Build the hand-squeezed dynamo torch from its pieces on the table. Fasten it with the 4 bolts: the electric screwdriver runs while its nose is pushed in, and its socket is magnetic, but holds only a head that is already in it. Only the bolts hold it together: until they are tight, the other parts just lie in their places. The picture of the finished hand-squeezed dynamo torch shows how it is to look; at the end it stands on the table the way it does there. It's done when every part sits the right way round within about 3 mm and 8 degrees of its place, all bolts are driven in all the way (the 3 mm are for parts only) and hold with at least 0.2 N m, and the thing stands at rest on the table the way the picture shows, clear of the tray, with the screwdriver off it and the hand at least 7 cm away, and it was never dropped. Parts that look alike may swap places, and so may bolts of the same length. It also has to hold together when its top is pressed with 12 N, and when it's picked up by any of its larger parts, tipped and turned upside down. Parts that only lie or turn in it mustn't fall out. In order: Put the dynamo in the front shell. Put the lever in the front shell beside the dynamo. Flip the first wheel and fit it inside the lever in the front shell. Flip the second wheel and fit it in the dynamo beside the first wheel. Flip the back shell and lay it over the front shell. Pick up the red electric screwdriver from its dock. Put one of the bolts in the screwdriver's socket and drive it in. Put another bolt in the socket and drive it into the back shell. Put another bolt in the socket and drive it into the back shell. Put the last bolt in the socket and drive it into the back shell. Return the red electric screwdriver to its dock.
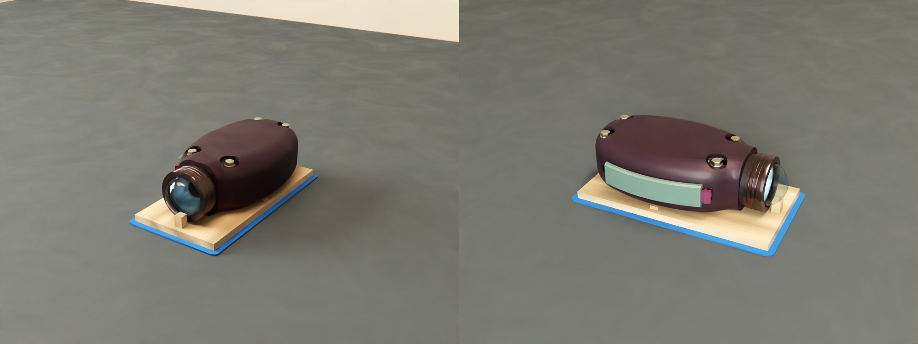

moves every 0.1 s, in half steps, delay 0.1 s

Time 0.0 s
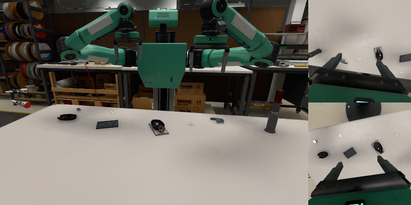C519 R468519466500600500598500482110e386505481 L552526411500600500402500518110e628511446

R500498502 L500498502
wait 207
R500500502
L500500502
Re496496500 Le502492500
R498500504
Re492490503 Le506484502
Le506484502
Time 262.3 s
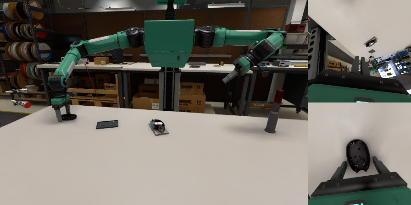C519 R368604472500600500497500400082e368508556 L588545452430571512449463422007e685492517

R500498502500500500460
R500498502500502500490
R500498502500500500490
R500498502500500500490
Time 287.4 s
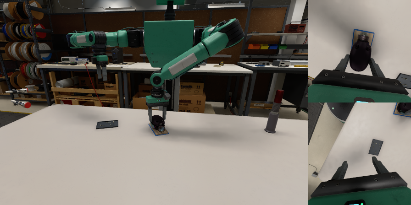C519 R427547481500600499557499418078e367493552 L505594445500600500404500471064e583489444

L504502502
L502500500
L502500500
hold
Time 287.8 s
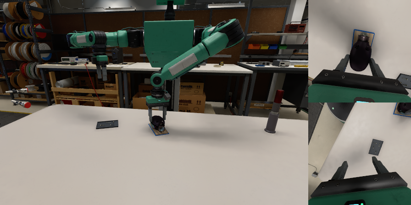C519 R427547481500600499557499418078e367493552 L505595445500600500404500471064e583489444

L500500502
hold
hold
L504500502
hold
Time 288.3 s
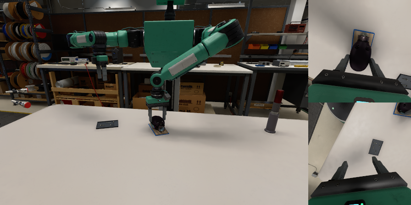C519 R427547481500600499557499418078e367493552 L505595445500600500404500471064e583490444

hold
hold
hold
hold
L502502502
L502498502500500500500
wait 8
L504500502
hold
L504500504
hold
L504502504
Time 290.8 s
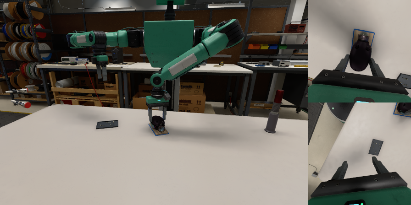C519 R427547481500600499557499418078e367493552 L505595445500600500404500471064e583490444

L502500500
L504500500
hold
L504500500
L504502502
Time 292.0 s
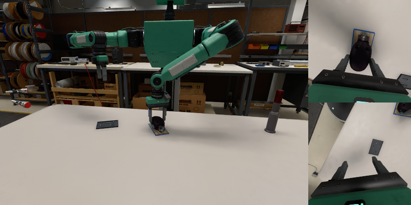C519 R427547481500600499557499418078e367493552 L505596445500600500404500471064e583490444

hold
L502500500
hold
L502502500
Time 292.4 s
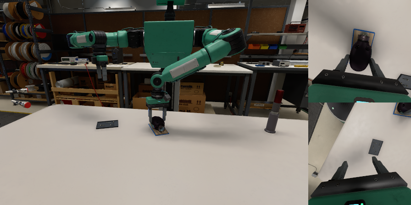C519 R427547481500600499557499418078e367493552 L505596445500600500404500471064e587498444

hold
L502502502
hold
L502502502
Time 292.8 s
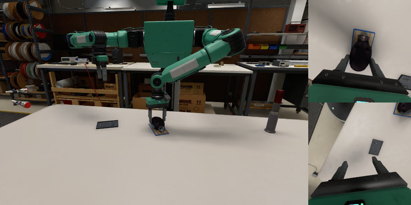C519 R427547481500600499557499418078e367493552 L505597445500600500404500471064e587498444

L502502500
hold
L502502502
hold
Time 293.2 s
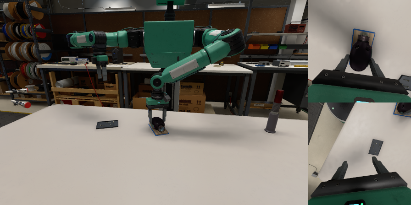C519 R427547481500600499557499418078e367493552 L504597445500600500404500471064e587499444

hold
hold
hold
Le512532503
hold
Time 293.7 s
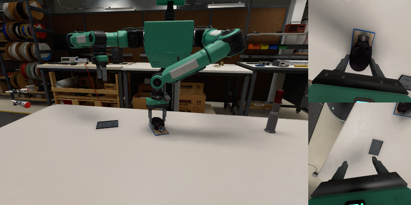C519 R427547481500600499557499418078e367493552 L504597445500600500404500471064e587499444

L502502502500500500500
L502502502500500498514
L502502502500500500508
L500500502500500500500
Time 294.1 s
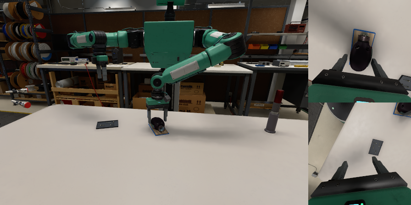C519 R427547481500600499557499418078e367494552 L505597445500600500404500471077e589502444

hold
hold
L502498502
hold
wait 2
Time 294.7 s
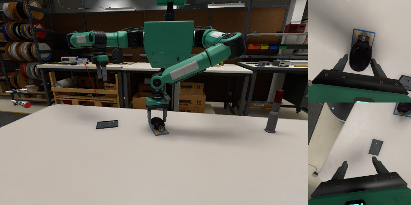C519 R427547481500600499557499418078e367494552 L504597445500600500404500471072e589502444

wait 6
L502488500
L504478496
L507476490
L509480483500500500460
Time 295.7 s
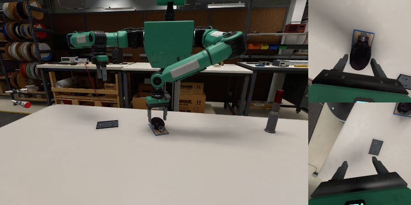C519 R427547481500600499557499418078e367494552 L505595444500600500404500471072e589501444

L510488475500500500460
L508496473500500500460
L507498482500500500476
hold
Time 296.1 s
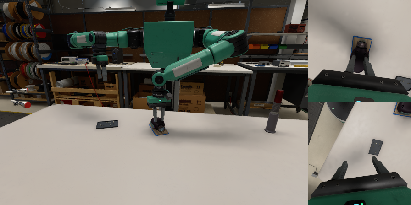C519 R427547481500600499557499418078e367494552 L506593439500600500404500471020e591500444

L502498502
hold
hold
hold
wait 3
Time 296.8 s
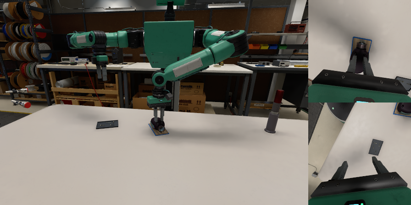C519 R427547481500600499557499418078e367494552 L506593439500600500404500471020e591500444

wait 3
L502502502
L502504502
L502504502
L502502502
L502502502
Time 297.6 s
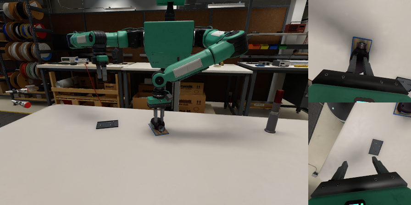C519 R427547481500600499557499418078e367494552 L506594439500600500404500471020e591500444

L502502502
L502504502
L502506502
L504510502
L504514502
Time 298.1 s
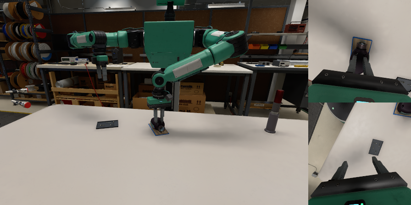C519 R427547481500600499557499418078e367494552 L506594439500600500404500471020e591500444

L502498502
hold
L502500500
hold
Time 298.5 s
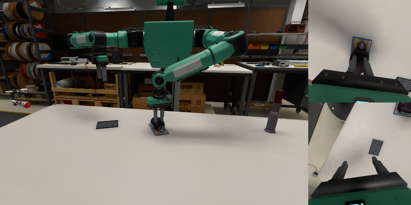C519 R427548480500600499557499418078e367494552 L506594439500600500404500471020e591500444

hold
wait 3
L504500502
L506504502500496500500
L506506502
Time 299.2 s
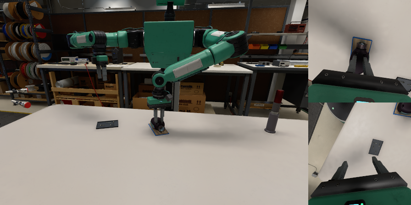C519 R427547481500600499557499418078e367494552 L506594439500600500404500471020e591500444

L506508502500496500500
L504508504
hold
L502508506500502500500
L500510504500504500500
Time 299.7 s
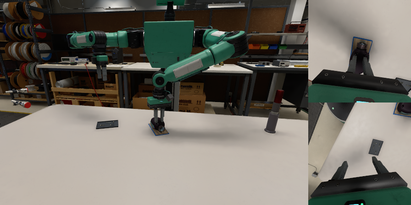C519 R427547481500600499557499418078e367494552 L506594439500600500405500469020e592501444

L500508504500506500500
L500508502
L502508500500504500500
L502508500500504500500
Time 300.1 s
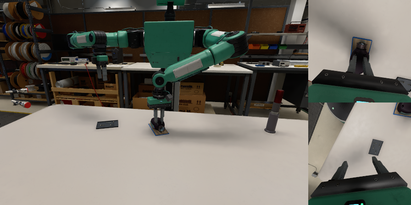C519 R427547481500600499557499418078e367494552 L506594439500600499404500471020e591501444

L504508500
L506508500
L506508500500498500500
L504508502500496500500
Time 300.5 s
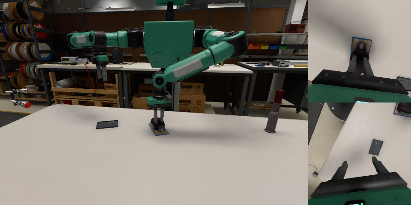C519 R427547481500600499557499418078e367494552 L506594439500600500404500473020e591501444

hold
hold
hold
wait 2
Le512546507
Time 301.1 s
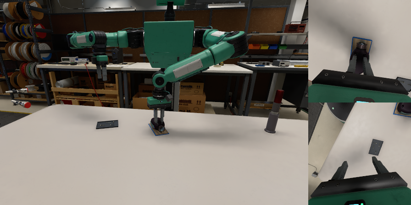C519 R427547481500600499557499418078e367494552 L506594439500600500404500471020e591501444

hold
hold
hold
hold
hold
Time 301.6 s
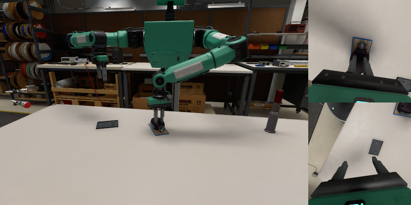C519 R427547481500600499557499418078e367493552 L506594439500600500404500471020e593506445

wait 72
R502500500 L502506502
R503510492 L502492502
R505524482500500500460 L502472502500500500530
R504540468500506500460 L500446502
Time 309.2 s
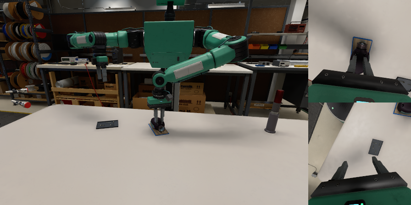C519 R427549479500600499557499418077e367494551 L507593439500600500404500471020e593505445

R503554456500512500460 L500426502
R501566446500520500463 L500406502500502500500
R498572438500524500500 L502394502500504500500
R496574436498526502500 L502390502500504500500
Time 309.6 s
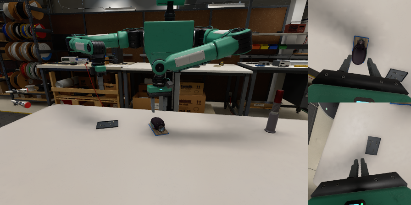C519 R427561469501600500548500412008e369498543 L506577439500600500404500472050e596498444

R496574440498524502500 L504394500500504500500
R499564450498522500500 L508398501
R501554456498520500500 L516400501500502500500
R502544462498516500500 L542408499500504500500e541448509
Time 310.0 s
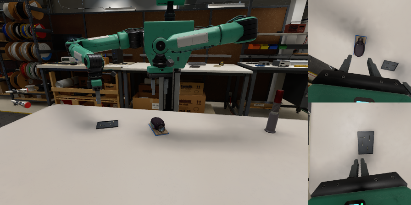C519 R426575458500600500534500406008e372505533 L507557439500600499403500474050e599486444

R504536470498512500500e516514467 L570424498
R505528478498510502500 L590450498500504500500
R503518484498506502500 L600476498
R501512492500504500500 L606494495502504498500
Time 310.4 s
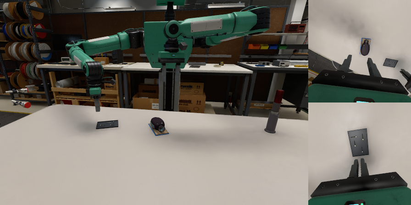C519 R426584450500600499524499403008e375508527 L522541438499600499403499477050e612476447

L604500493
L604500495500504500500
L602498498e589504544
L604496497500502500500
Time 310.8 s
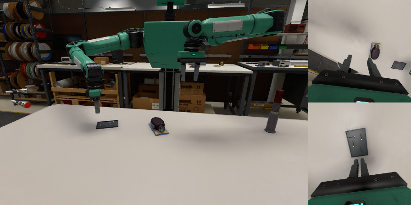C519 R426585449500600500523500403008e376509526 L541540437500600499402500479050e633478454

L604496497500504498500
L602498498
L602498498500504500500e574506557
Re504500496 L606496497
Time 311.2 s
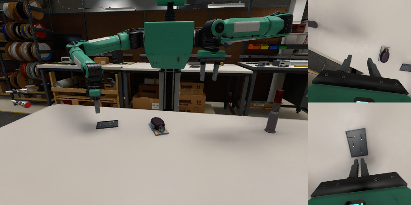C519 R426585449500600499523499403008e376510526 L565540436500600499402499482050e651479466

L610494497500504498500
L608498497e560512568
L604494491500502500500
L604496491500502500500
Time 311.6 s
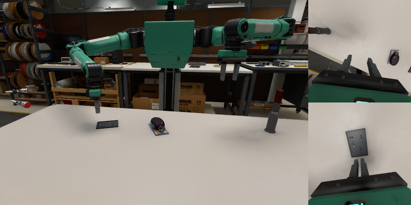C519 R426585450500600499523499403008e376510526 L588539435500600499401500484050e667481481

L606494491500504498500
L606494491500504498500
L606494493500504500500
L606496497
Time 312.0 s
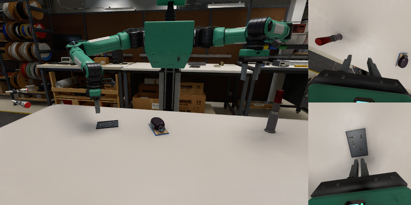C519 R426585450500600499523499403008e376510526 L608539433500600499401500487050e677484496

L606498499500502498500
L600498498500504498500
L594498496
L584504497
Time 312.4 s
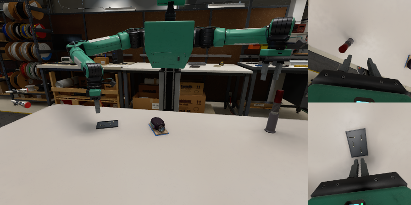C519 R427585450500600499523499403008e376510526 L633538432500600500401500490050e683487509

L574510497500502500500
L552522501
L532528502
L514528501
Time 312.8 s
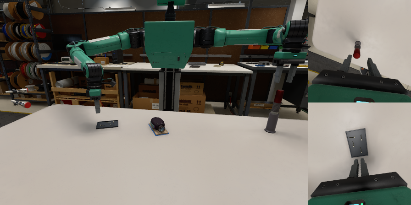C519 R427585450500600499523499403008e376510526 L647542431499600500400499491050e685488516

L502522502
L498512502
hold
hold
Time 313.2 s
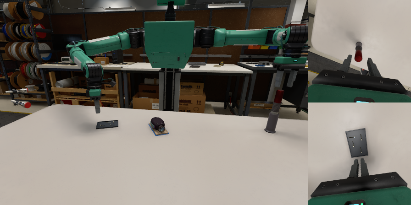C519 R427585449500600499523499403008e376510526 L648546431500600500400500491050e685489517

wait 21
L500504506
L501512510
L501526514
L501536514
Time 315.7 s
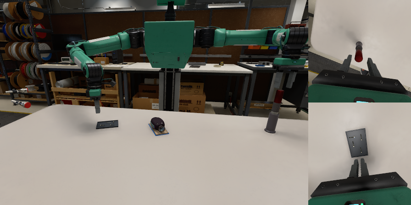C519 R426585449500600499523499403008e376510526 L648548432500600500400500491050e685489517

L499544512
L497550508
L496548506
L498544504
